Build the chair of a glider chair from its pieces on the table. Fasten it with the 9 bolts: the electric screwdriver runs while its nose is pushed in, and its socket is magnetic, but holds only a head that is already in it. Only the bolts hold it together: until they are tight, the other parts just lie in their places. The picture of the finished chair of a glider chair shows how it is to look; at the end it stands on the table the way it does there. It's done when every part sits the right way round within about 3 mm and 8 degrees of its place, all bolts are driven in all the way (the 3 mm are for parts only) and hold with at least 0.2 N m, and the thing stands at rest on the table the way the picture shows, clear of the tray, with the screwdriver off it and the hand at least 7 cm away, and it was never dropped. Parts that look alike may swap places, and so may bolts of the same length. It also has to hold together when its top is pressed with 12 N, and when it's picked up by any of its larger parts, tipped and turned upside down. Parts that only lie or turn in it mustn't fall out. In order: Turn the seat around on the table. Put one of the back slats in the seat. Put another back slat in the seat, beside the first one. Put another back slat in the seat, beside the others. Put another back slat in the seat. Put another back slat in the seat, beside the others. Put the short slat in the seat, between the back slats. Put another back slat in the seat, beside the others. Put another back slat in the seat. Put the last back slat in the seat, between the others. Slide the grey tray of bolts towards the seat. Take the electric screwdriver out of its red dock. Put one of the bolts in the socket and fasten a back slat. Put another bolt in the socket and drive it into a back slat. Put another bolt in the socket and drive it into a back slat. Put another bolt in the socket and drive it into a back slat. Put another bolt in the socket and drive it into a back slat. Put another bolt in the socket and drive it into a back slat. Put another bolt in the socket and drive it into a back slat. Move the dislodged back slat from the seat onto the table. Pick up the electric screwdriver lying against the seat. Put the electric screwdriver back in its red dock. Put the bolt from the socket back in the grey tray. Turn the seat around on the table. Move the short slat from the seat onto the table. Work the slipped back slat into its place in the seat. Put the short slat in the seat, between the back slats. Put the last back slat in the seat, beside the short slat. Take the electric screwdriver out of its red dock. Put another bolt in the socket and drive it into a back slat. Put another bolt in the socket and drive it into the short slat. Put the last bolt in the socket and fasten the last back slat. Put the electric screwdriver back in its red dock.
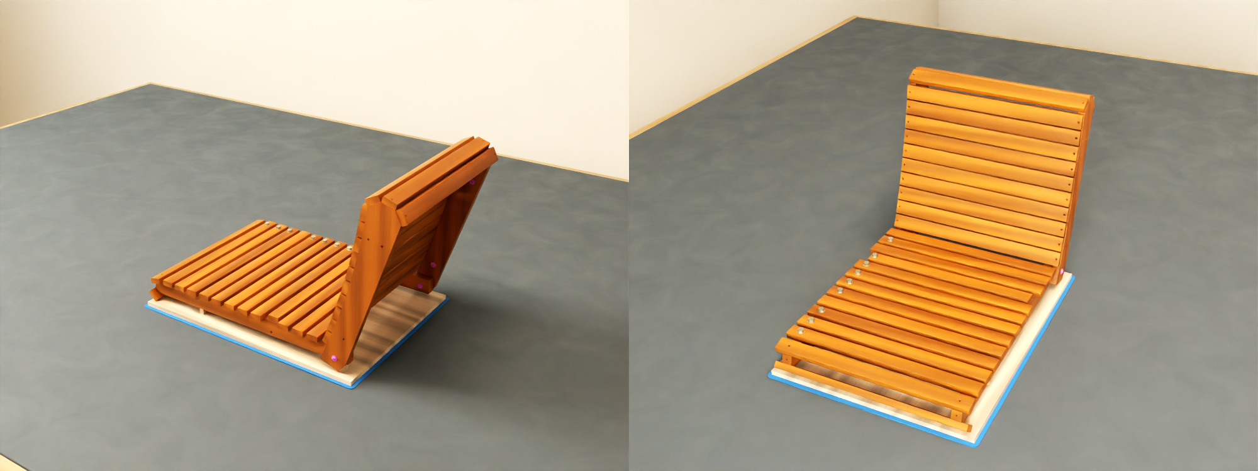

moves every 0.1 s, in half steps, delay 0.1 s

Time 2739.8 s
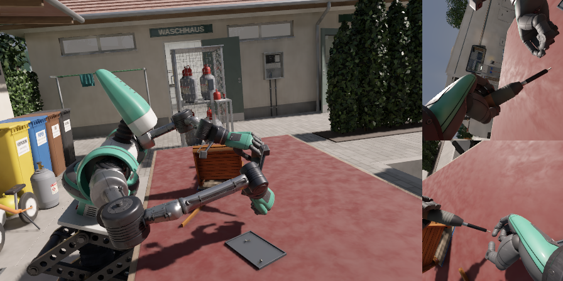C513 R525602467457543579580558511005t518533606i518561608m506544574r490541566l479539560e445581403 L538580500558575531427530561021t515473624i521435624m503439625r487440622l472437610e467552582

Lr500499500
Lt501469489i500516495m502517494r501505498l500503499
hold
Lm502517493
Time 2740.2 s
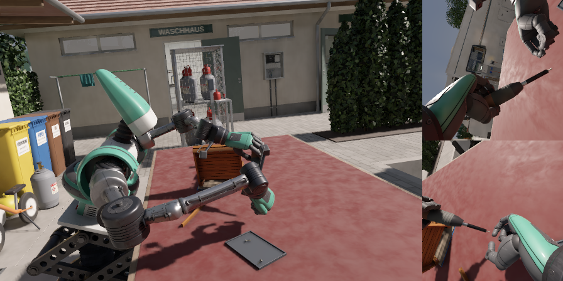C513 R525602467457543579580558511005t518533606i518561608m506544574r490541566l479539560e445581403 L538580500558575531427530561020t515473624i521435624m503440625r488440621l472438609e467552582

Lt501468489r500503499
Lt501467488i499514495l500501500
hold
hold
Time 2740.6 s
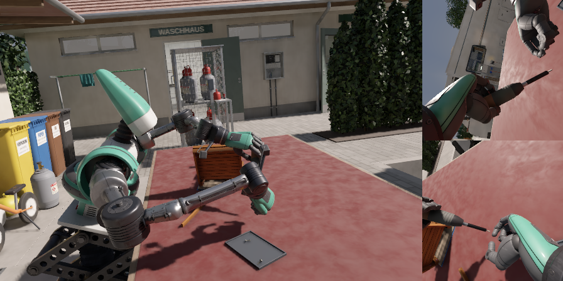C513 R525602467457543579580558511005t518533606i518561608m506544574r490541566l479539560e445581403 L538580500558575531427530561020t515474624i522436624m503441626r488441621l472439609e467552582

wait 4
Lr500502500
Lt502467488
hold
Lr500503499
Li499515494
hold
hold
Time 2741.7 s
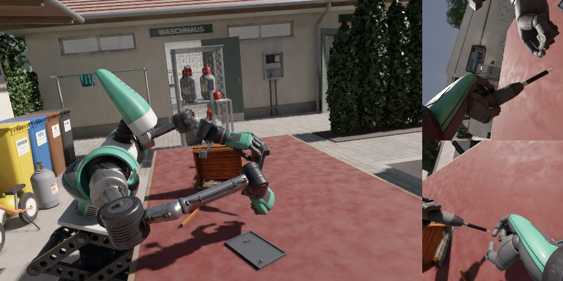C513 R525602467457543579580558511005t518533606i518561608m506544574r490541566l479539560e445581403 L538580500558575531427530561020t515473624i522436624m503441626r487441622l472439609e467552582

Lm502516492
hold
hold
hold
hold
hold
hold
hold
hold
hold
hold
hold
hold
hold
hold
hold
hold
hold
Lm501517491
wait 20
Ll501501500
Li498516494
hold
Ll500501500
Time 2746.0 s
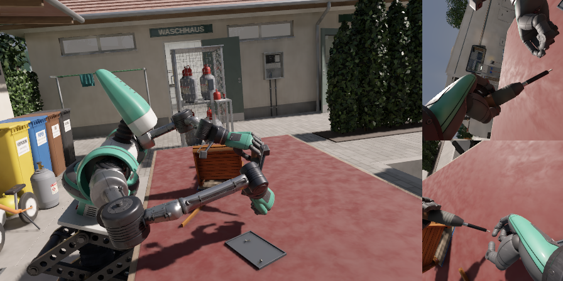C513 R525602467457543579580558511005t518533606i518561608m506544574r490541566l479539560e445581403 L538580500558575531427530561020t515474624i521436624m504441626r487441622l473439609e467552582

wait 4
Ll500501500
hold
hold
hold
Lt501467488
L498498499501500498500
L496498495507500497500
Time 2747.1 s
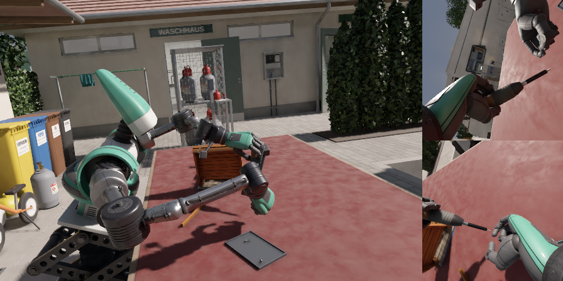C513 R525602467457543579580558511005t518533606i518561608m506544574r490541566l479539560e445581403 L538580500558575531427530561020t515473624i520436624m504441626r487441621l472439609e467552582

L495496492513500499500
L497494491516500498500m501518490
L498496489517500497500
L496498488515500495500l500501500e501504477
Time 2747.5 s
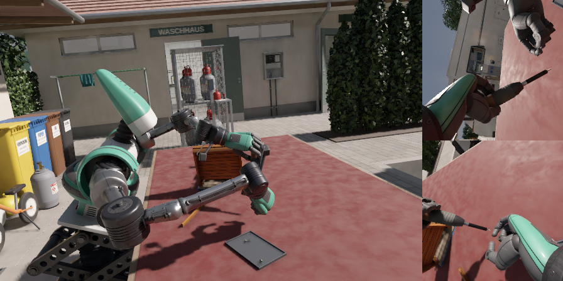C513 R525602467457543579580558511005t518533606i518561608m506544574r490541566l479539560e445581403 L537580499559571538428526564020t516474624i520436624m507441626r487441621l472439609e467551579

L495496490515500495500t500467488
L497496491515500495500i500514495l500502499
L495496490517500497500t501469489m497516492r500503499
L496496488517500497500i499515494m497515492l500502500
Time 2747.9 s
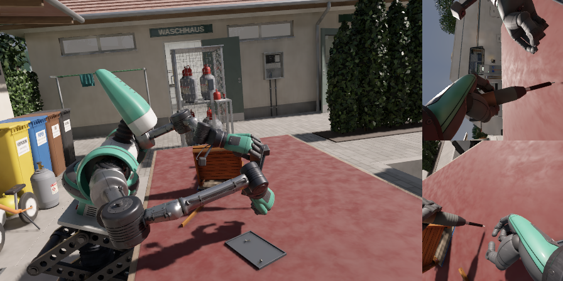C513 R526602467457543579580558511005t518533606i518561608m506544574r490541566l479539560e445581403 L537579497561565545428521566000t514458620i521444621m507451621r488443621l473441609e466551574

L495500490517500497500t504481491i499504500m498505501l500501500
L498502492517500497500m498506500e500508478
L501500503496500502500t504480490i500505499m499507499r500501500l500501500e501502506
L503500507489500502500t503482491i500510497m500508497
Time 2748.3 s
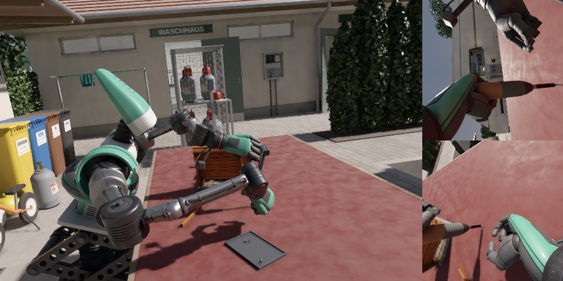C513 R525602467457543579580558511005t518533606i518561608m506544574r490541566l479539560e445580403 L536579495562558552429515568000t516453619i520444623m504452623r488446620l473442609e466550569

Lt503482491i500511496m501508497
Lt503482491r501501500l500501500
Lt503482490i499512495m501507497
Lt503481490i499513495m500507497r500501500l500501500
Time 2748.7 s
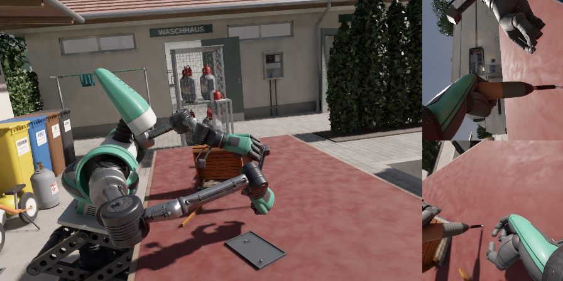C513 R525602467457543579580558511005t518533606i518561608m506544574r490541566l479539560e445580403 L537579496562562548429519567000t517451619i521444623m505455623r488447620l473443609e466550571

L499500502l500501500
hold
Lt502480489m499507496r500501500l500501500
hold
Ll500501500
Lr500501500
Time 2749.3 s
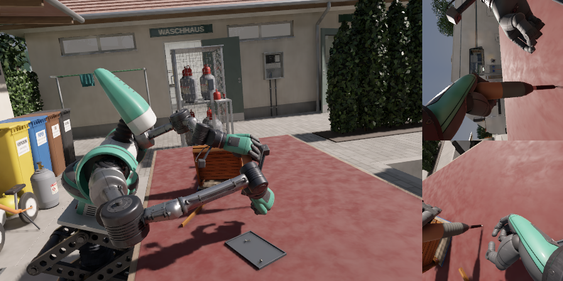C513 R525602467457543579580558511005t518533606i518561608m506544574r490541566l479539560e445580403 L536579496562562548429519567000t518452620i522444624m507456624r488448620l473445609e466550572

Li498513495l500501500
hold
Lr500501500l500501500
hold
Ll500501500
Lr500501500
Ll500501500
Lr500501500
Lr500501500l500501500
hold
Lr500501500l500501500
Lr500501500
Ll500501500
Lr500501500
Lr500501500l500501500
hold
Lr500501500l500501500
Lr500501500
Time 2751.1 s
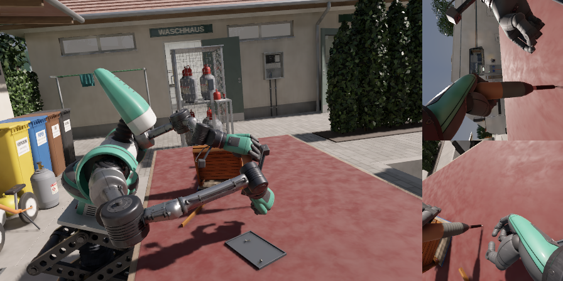C513 R525602467457543579580558511005t518533606i518561608m506544574r490541566l479539560e445580403 L536579496562562548429519567000t518452620i521444624m506456624r488453620l473449609e466550572

Ll500501500
Lr501501500
Lr501502500l500501500
hold
hold
Ll500501500
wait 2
Ll500499500
Ll500499500
hold
Ll500501500
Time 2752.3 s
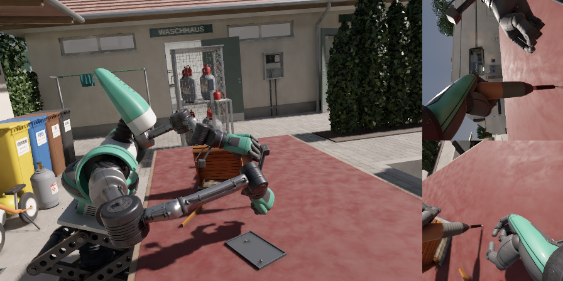C513 R525602467457543579580558511005t518533606i518561608m506544574r490541566l479539560e445580403 L536579496562562548429519567000t518452620i521444624m506456624r489455620l473452609e466550572

hold
hold
Ll500499500
Ll500499500
hold
hold
Ll500501500
hold
hold
Ll500499500
Ll500499500
hold
hold
Ll500501500
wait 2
Ll500499500
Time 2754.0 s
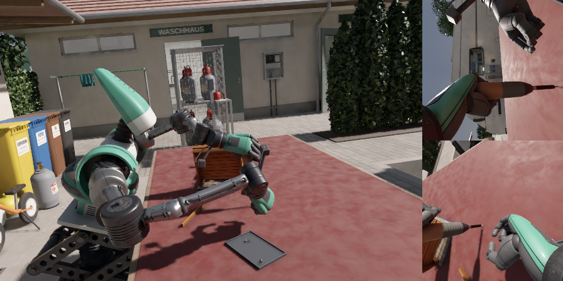C513 R525602467457543579580558511005t518533606i518561608m506544574r490541566l479539560e445580403 L536579496562562548429519567000t518452620i521444624m506456624r489455620l473451609e466550572

Ll500499500
hold
Ll500501500
hold
hold
Ll500499500
Ll500499500
hold
hold
Ll500501500
hold
hold
Ll500499500
Ll500499500
hold
Ll500501500
hold
hold
Ll500499500
hold
hold
Ll500501500
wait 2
Ll500499500
hold
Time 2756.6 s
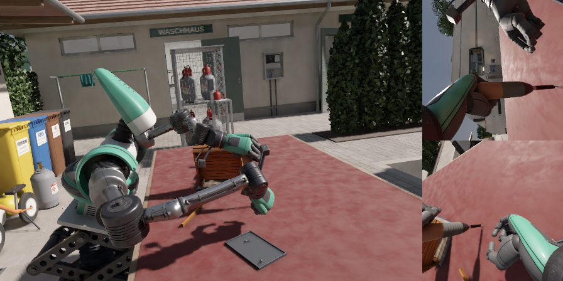C513 R525602467457543579580558511005t518533606i518561608m506544574r490541566l479539560e445580403 L536579496562562548429519567000t518452620i521444624m506456624r489455620l473451609e466550572

hold
Ll500501500
hold
hold
Ll500499500
hold
hold
Ll500501500
hold
hold
Ll499500500
hold
hold
Ll500499500
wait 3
Ll500501500
hold
hold
Ll500499500
Ll500499500
hold
Ll500501500
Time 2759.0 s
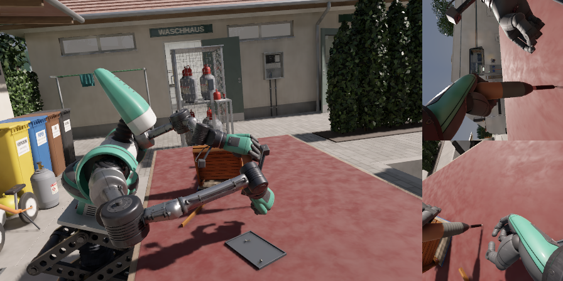C513 R525602467457543579580558511005t518533606i518561608m506544574r490541566l479539560e445580403 L536579496562562548429519567000t518452620i521444624m506456624r489455620l473451609e466550572

hold
hold
Ll500499500
Ll500499500
hold
hold
Ll500501500
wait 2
Ll500499500
Ll500499500
hold
Ll500501500
